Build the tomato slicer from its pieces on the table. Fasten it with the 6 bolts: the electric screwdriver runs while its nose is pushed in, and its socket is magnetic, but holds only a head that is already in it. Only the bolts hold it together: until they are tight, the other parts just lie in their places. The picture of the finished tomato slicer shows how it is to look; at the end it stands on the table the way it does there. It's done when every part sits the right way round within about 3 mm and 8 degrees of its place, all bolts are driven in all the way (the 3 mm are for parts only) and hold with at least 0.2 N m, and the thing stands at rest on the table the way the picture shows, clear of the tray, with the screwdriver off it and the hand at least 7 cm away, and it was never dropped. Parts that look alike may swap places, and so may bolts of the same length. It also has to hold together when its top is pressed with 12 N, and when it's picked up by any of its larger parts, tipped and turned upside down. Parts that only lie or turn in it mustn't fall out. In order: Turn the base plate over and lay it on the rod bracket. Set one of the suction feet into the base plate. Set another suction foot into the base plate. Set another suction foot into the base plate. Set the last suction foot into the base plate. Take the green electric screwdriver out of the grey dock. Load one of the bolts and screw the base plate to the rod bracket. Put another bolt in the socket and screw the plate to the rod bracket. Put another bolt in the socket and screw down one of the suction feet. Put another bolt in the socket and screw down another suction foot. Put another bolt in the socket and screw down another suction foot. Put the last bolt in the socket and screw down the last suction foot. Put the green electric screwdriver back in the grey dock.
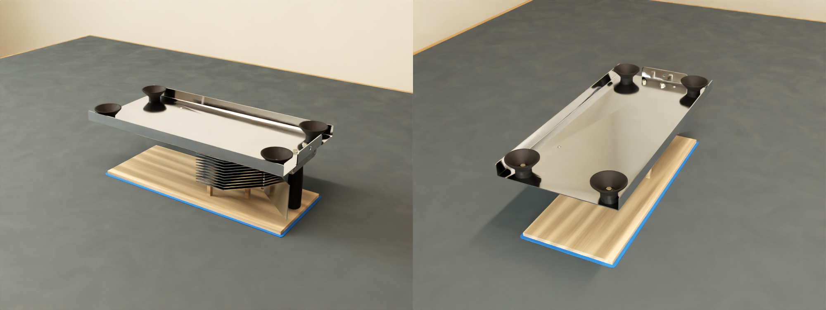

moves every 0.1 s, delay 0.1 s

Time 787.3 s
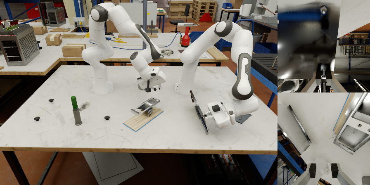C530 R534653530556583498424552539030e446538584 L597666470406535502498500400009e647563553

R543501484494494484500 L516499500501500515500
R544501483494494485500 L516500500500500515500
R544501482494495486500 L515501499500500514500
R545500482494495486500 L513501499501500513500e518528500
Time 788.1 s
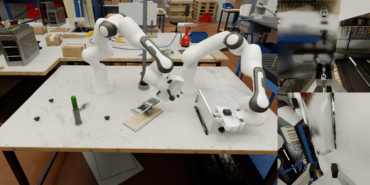C530 R572655514587550497451586514030e462555562 L609666470400495503497500400009e661583552

R539501481494498488500 L501500500500500501500
R537500483494498489500
R528500488495499492500
R518500492497499495500
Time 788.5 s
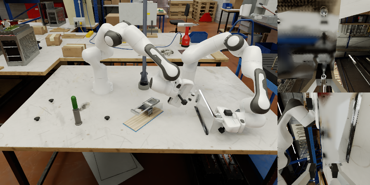C530 R590655507594534497466594504030e470567555 L610666470400492503497500400009e662585552

R509499496498500497500
R503500499
hold
hold
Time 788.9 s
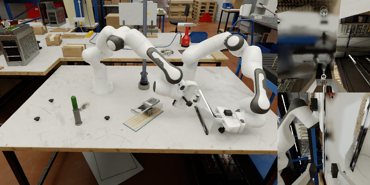C530 R595656505596529497471596501030e472571554 L610666470400492503497500400009e662585552

hold
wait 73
R500500500500500500494
R504502500500500497500
R509505500500499494500
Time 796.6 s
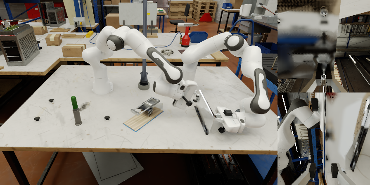C530 R595655505596529497471596501030e472571554 L610666470400492503497500400009e662585552

R517510501500499490500
R524511501500499486500
R527511501500500488500
R526507500500500493500
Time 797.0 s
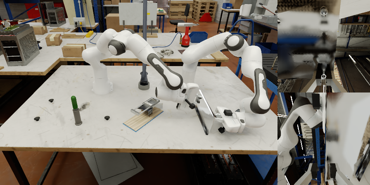C530 R602659505599516498484599500024e475579551 L610666470400492503497500400009e662585552

R519502501
R510502501
R505501500500501500500
R503500500
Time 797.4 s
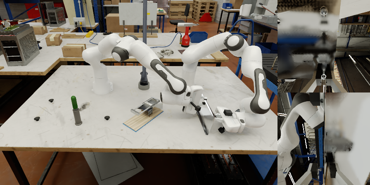C530 R610661505600510499490600500024e480587551 L610666470400492503497500400009e662585552

R502499500
hold
hold
hold
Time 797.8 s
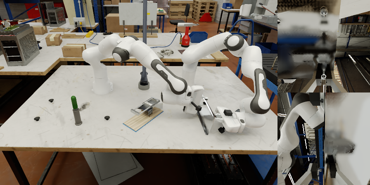C530 R611661505599510498490600500024e480588551 L610666470400492503497500400009e662585552

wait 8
R500500500500500500476
hold
hold
hold
hold
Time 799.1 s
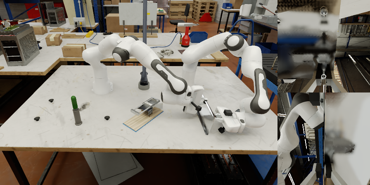C530 R611661505599510498490600500002e480588551 L610666470400492503497500400009e662585552

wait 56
L500501500500500500515
hold
hold
hold
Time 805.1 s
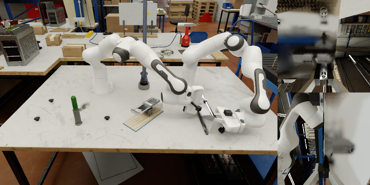C530 R611661505599510498490600500001e480588551 L610666470400492503497500400021e662585552

hold
hold
L502500500
L508500500
L516501500
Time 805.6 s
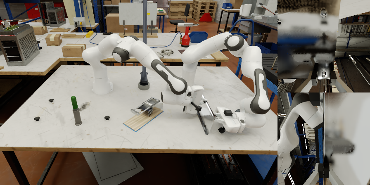C530 R611661505599510498490600500001e480588551 L611666470400492503497500400024e662585552

L526502500499500499500
L530502501497500498534
L526500503494500494500
L517499506491500490500
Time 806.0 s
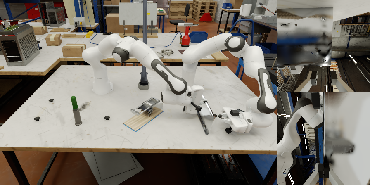C530 R611661505599510498490600500001e480588551 L621667470400494503498497400033e664586553

R500498500 L512496507488500488500
R500497500500500501500 L510496508487501487500
R501494500 L509495508487502486500
R501492499500499501500 L509495508487502486500
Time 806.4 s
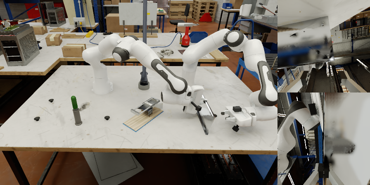C530 R610660505599511498489599500001e480588551 L627666473401512503495480402058e662578557

R501492498500499502500 L510496509487503486500
R499494497500499503500 L510496508487503486500
R497496497500498503500 L509495508488504486500e489478512
R494499495500496504500 L510496508488505486500
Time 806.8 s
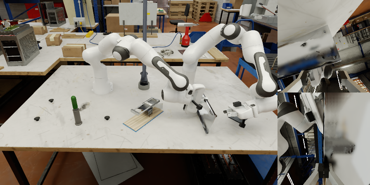C530 R611658504599514500486599500001e480586552 L631664477406533502485463408058e658567561

R490500492499494505500 L510496508488505486500
R488500490499492506500 L510496508489506486500
R485499488499491507500 L510496508489507486500
R483499488499490508500 L510496509489507487500
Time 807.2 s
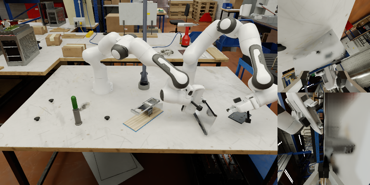C530 R606658501597522510478598498001e479585552 L635662480414551502469452418058e652558565

R481500488498489508500 L510495508490507486500
R481502489497489508500 L510495508490508486500
R481502489497489508500 L509496507490509486500
R483501490497490508500 L510497508491509486500
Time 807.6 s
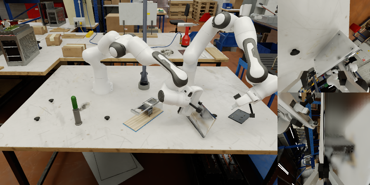C530 R598659496591534524467594491001e477583550 L639660484426568502450448431058e645550569

R482503491497490507500 L510496508491509486500
R481503492497490506500 L510495509492509486500
R479503491497490507500 L510496509493510486500
R478503492497490507500 L510496508493511486500
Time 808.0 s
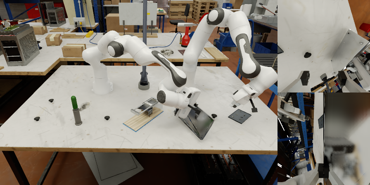C530 R590660493582544536459590482001e475582549 L644659487442581501431452446058e636544573

R479504493496490507500 L510496508493511486500
R480505494496490506500 L511495507494511486500
R482505495496490506500 L511494507495512486500
R485506496496492506500 L511494508495512486500
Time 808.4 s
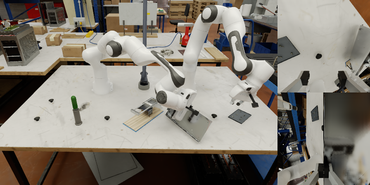C530 R581663490571554545454584471001e474583547 L648657491460592501415463464058e627539576

R490505499495494506500 L510495508495512486500
R495505501495496506500 L510495508496512487500
R499506502495497507500e509502507 L510495508497512487500
R501508502495498507500 L510495508498512486500
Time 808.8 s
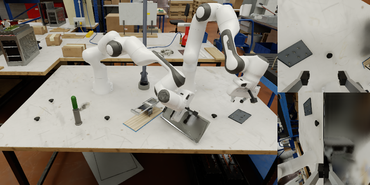C530 R577665489562563547450578462001e474583547 L653655494479598500404479483058e619536579

R504509504495499506500 L510495508498512487500
R504509503495500506500 L509495508499510488500
R504510503495499506500 L506497506500507491500
R505510504494499507500 L503498503500505495500
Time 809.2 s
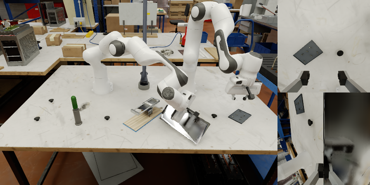C530 R579670491555571544444570456001e478585550 L657653497497600500400497499058e611534581

R504511504494500507500 L502500502500502498500
R505509505494500507500
R505509504494500507500
R505509505494500508500 L500499500500500500500
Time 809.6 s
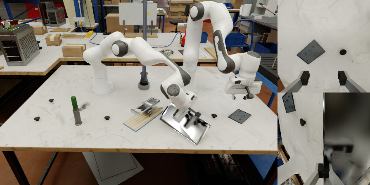C530 R581674493547580538438560450001e481586553 L658653498500600500400500502058e610534582

R505510504493500508500
R505510504493500508500
R505510504493500508500
R505511504493500509500
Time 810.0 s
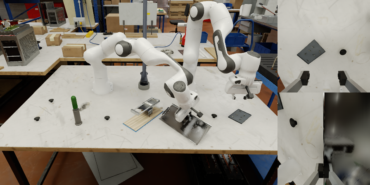C530 R583679494537588530431548445001e485589557 L658652498500600500400500502058e609534582

R505512504492500509500
R504512504492500509500
R504512504492500509500
R503512503492500509500
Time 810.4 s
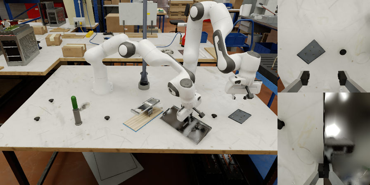C530 R585684496525595520426532441001e489593561 L658652498500600500400500502058e609534582

R503511502493499508500
R502510502494499507500
R502508502495500506500
R502507501496500505500
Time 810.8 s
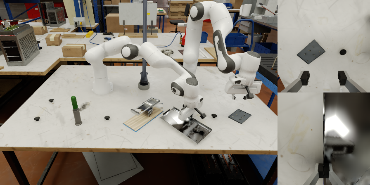C530 R586688497513599510423516438001e493598565 L658652498500600500400500502058e609534582

R501507501496500504500
R501506501496500504500
R500505501497500503500
R500504501498500502500
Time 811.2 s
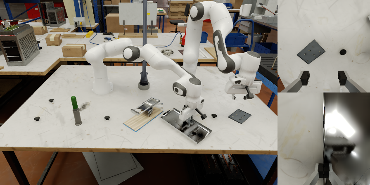C530 R586691497506600504422507438001e494603566 L658652498500600500400500502058e609534582

R500503501498500502500
R500503501
R501502500499500501500
R501502500499500501500
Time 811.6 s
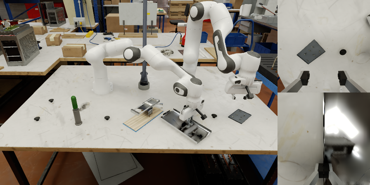C530 R587693498503600502422503438001e495605567 L658652498500600500400500502058e609534582

hold
R501501500500500501500
hold
R500501500499500501500
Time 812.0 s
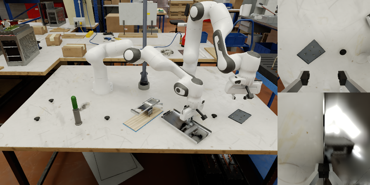C530 R587693498501600501422501438001e495606567 L658652498500600500400500502058e609534582

hold
hold
R500500500
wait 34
R500502500500499500519
hold
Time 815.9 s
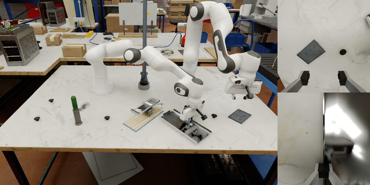C530 R587694498500600500422500438001e495607567 L658652498500600500400500502058e609534582

R500502500500500500500
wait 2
R500500500
R500498500
R500491499
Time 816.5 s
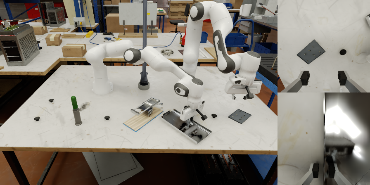C530 R587694498500600500422500438020e495607567 L658652498500600500400500502058e609534582

R498483498500500500510
R491474498
R480471498
R468469496e494449515
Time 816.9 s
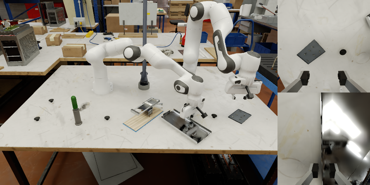C530 R585688497500600500422500438028e495601568 L658652498500600500400500502058e609534582

R458471494
R458474494 L499500500
R464478495
R475485497
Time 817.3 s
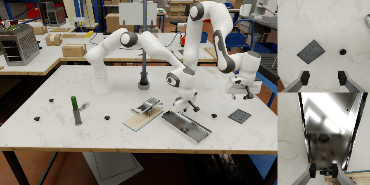C530 R572677495501600500422500438030e490580573 L658652498500600500400500502058e609534582

R484491497
R492497499
R498499500
hold
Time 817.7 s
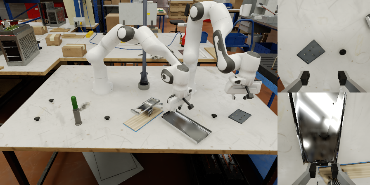C530 R562671494500600500422500438030e487572575 L657652498500600500400500502058e609534582

hold
hold
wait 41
R499501497
R499503492
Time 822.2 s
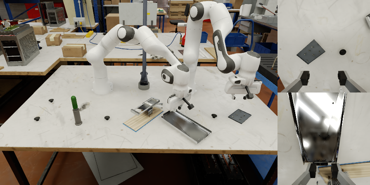C530 R562671494500600500422500438030e487573575 L657652498500600500400500502058e609534582

R498508484
R498513478
R496518470e504525482
R495520463
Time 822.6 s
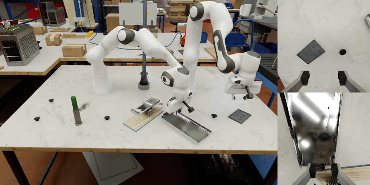C530 R561674488500600500422500438030e488577571 L658652498500600500400500502058e609534582

R495525466
R496531478
R499531491
R500526497
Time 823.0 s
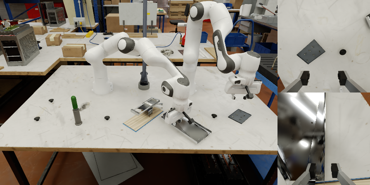C530 R559684475499600501422500438030e489590561 L658652498500600500400500502058e609534582

R502517500
R500510501
R500504500
R500503500
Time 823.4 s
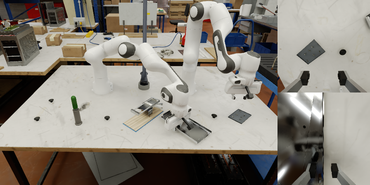C530 R559693475500600500422500438030e489596560 L657652498500600500400500502058e609534582

R500503500
hold
hold
R500500500500501500470
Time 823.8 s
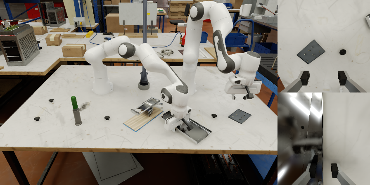C530 R559694474500600500422500438030e489596559 L658652498500600500400500502058e609534582

hold
R500500500500500500500
hold
hold
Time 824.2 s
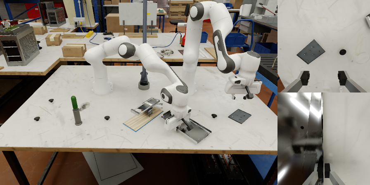C530 R559694475500600500421500438001e489596560 L658652498500600500400500502058e609534582

hold
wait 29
R500499500499500501500
R501496500497500503500
R502492501495500505500
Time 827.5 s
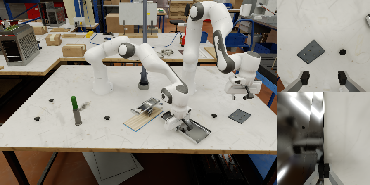C530 R559694474500600500422500438001e489596560 L658652498500600500400500502058e609534582

R502489502494500507500
R503485502493500509500
R503485502492500509500
R504486503493500509500
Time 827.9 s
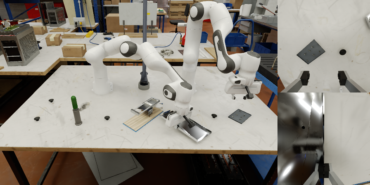C530 R560689475489599492422487439001e491596563 L658652498500600500400500502058e609534582

R504487503493500509500
R505487503493500509500
R505487503493500509500
R505487504493499508500
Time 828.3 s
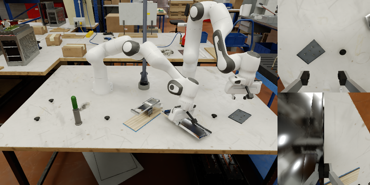C530 R561684476476595481425469441001e494598567 L658652498500600500400500502058e609534582

R506487505493499508500
R506487505493500509500
R506487505493500508500
R506487504494500508500
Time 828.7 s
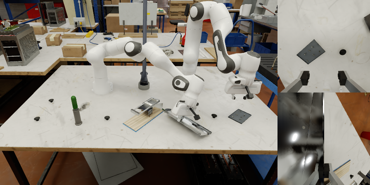C530 R563679478463588471431453445001e496601570 L658652498500600500400500502058e609534582

R506485504495500507500
R503482502496500505500
R503474501497500503500
R501466502498502502500
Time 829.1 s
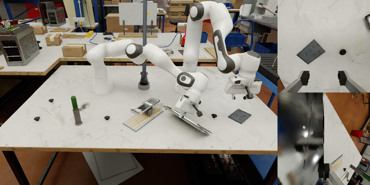C530 R565673479454581464436442450001e497605571 L657652498500600500400500502058e609534582

R494460504500508500500
R488458506501513498500 L499501500500501500500
R482460507502518498500 L496505502500503500500
R479465510502520499500e496485498 L490510504500507500500
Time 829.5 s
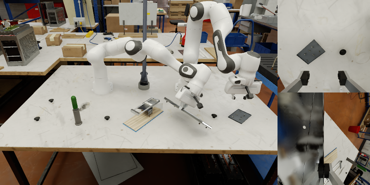C530 R564660480450580466434440456002e496599571 L657652498500600500400500502058e609534582

R476470510501521499500 L484516506500512500500
R474473512501522498500 L478522508500516500500
R472477512501522499500 L473528511500520500500
R471480515502522499500 L470532511500523500500
